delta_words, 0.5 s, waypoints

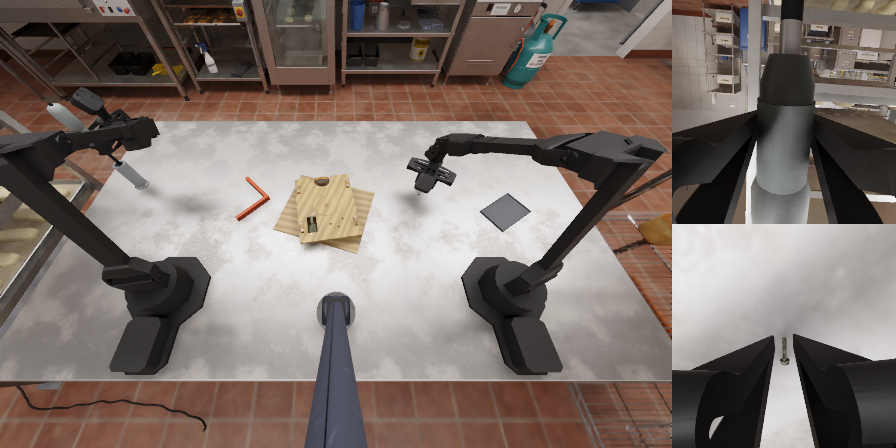R 307 632 510, 0 100 0, 86 0 -51, 12. L -729 435 548, -99 13 0, 0 1 -100, 29. Head 0 60. Camera 1412, 0 87 50, 100 0 0

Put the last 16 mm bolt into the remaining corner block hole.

R down 7 L down 63 tipaway 0 close 10
